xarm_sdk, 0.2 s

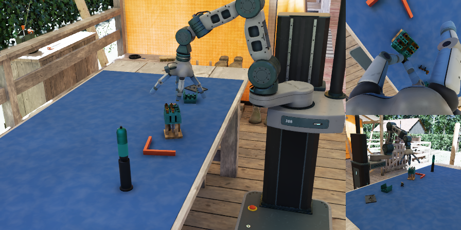R 156 -484 185, 3 -14 -99, -93 -38 3, 5, tips 0 -12 157, 111 0 148, 0 13 157, -111 0 148. Base. Camera 1767 15 823, -87 -28 -40, -30 95 -3
arm.set_servo_cartesian([156.3, -483.7, 185.4, 178.3, -8.1, -67.6])
arm.set_gripper_position(28)
arm.move_thumb(0.0, -11.6, 157.4)
arm.move_index(111.5, 0.0, 147.7)
arm.move_middle(0.0, 12.7, 157.3)
arm.move_ring(-111.4, 0.0, 148.0)
base.move(0.0, 0.0, 0.0)

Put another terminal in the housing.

arm.set_servo_cartesian([181.3, -470.2, 179.6, 176.0, -18.8, -68.1])
arm.set_gripper_position(0)
arm.move_thumb(0.0, -9.5, 155.9)
arm.move_index(111.2, 0.0, 147.8)
arm.move_middle(0.0, 7.9, 155.1)
arm.move_ring(-111.2, 0.0, 148.2)
base.move(-0.1, 0.0, 0.0)
